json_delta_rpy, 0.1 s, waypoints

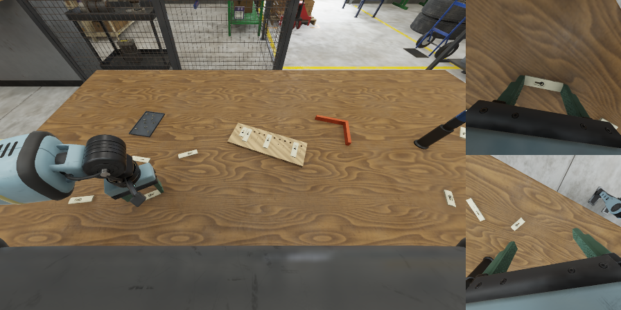R 321 -621 910, 1 -1 -100, -62 78 -1, 110. L 384 272 775, -1 3 -100, -45 89 4, 72. Base. Head 0 55. Camera 202 0 1252, 57 0 -82, 0 -100 0

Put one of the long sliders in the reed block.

{"right": {"position": {"x": 2.1, "y": 5.0, "z": -9.0}, "rotation": {"roll": 0.0, "pitch": 0.5, "yaw": 3.0}}, "left": {"position": {"x": -0.3, "y": -0.6, "z": -0.3}, "rotation": {"roll": 0.1, "pitch": 0.0, "yaw": 0.0}, "grip": 0.62}, "head": {"pan": -0.5, "tilt": -0.1}}
